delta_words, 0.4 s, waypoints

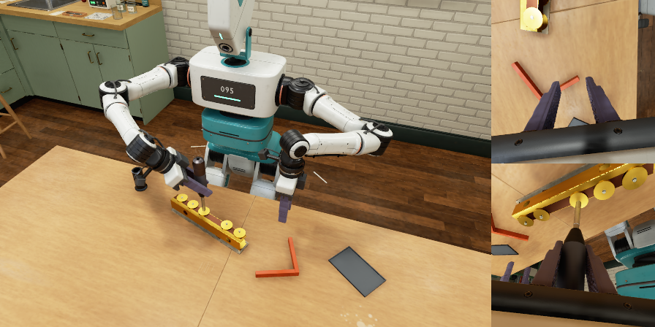R -114 721 748, 59 77 24, -33 -4 94, 37. L 135 751 675, 0 100 0, 34 0 94, 45. Base. Camera 895, 1 64 77, 100 -2 0

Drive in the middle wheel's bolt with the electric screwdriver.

R up 2 away 4 tipnear 2 close 10 L right 1 near 1 B500500500
